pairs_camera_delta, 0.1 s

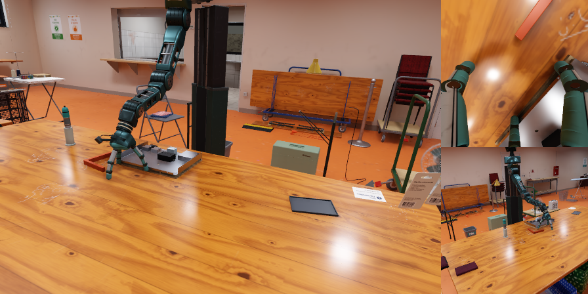R -390 86 1117, -5 94 34, 42 -29 86, 148, tips 0 -84 153, 73 42 153, -73 42 152. Base. Camera 494, 5 -94 -34

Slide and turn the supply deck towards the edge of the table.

position x=+0 y=-2 z=+7 rotation rx=-0.1 ry=+1.1 rz=+0.4 thumb thumb_x=+0 thumb_y=+0 thumb_z=+0 index index_x=+0 index_y=+0 index_z=-1 middle middle_x=+0 middle_y=+0 middle_z=+0
